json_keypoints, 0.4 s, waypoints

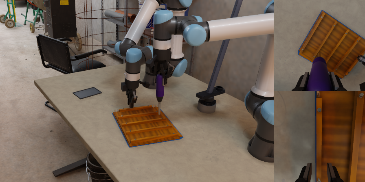R 393 -178 824, -3 -10 -99, 25 96 -11, 28. L 385 45 1040, -5 -1 -100, 29 -96 0, 36. Camera 1157 989 1547, -51 -75 -43, -83 55 4
{"right": {"points": [396.8, -165.8, 942.8, 386.5, -201.4, 826.1, 398.8, -155.0, 820.9]}, "left": {"points": [391.0, 46.4, 1159.4, 393.0, 18.0, 1039.5, 376.6, 71.6, 1039.6]}}

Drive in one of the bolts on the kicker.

{"right": {"points": [395.8, -165.9, 941.7, 387.5, -197.7, 824.5, 398.0, -158.6, 820.3]}, "left": {"points": [411.5, 99.1, 1169.4, 409.0, 76.5, 1049.4, 408.7, 122.6, 1049.6]}}
